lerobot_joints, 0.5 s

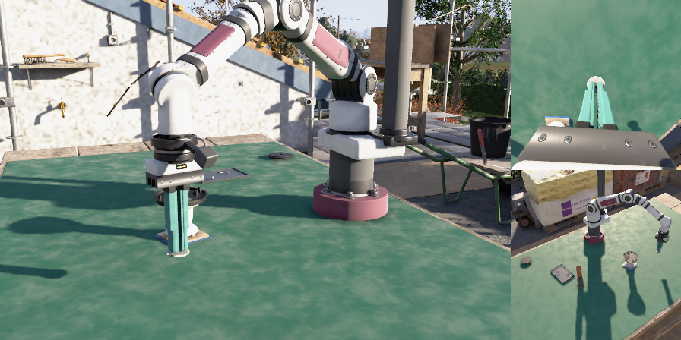R joints -29 55 66 -19 68 84, 457 254 75, 1 1 -100, 96 28 1, 4. Camera 615 1044 391, -33 -91 -24, -94 34 -1
{"j1.pos": -29.1, "j2.pos": 55.3, "j3.pos": 65.5, "j4.pos": -18.7, "j5.pos": 68.3, "j6.pos": 84.0, "grip.pos": 5}

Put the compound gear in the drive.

{"j1.pos": -19.4, "j2.pos": 38.7, "j3.pos": 84.2, "j4.pos": -18.8, "j5.pos": 66.7, "j6.pos": 85.7, "grip.pos": 0}
